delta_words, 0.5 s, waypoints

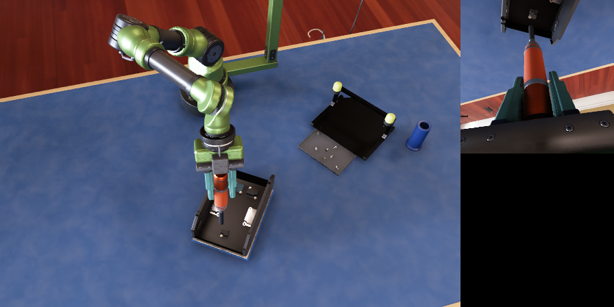R -19 829 481, 4 94 -35, 99 0 11, 34. Camera 1086, 0 82 57, 100 0 0

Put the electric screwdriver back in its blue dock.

R right 73 up 31 away 6 tipnear 1 ccw 8 close 34
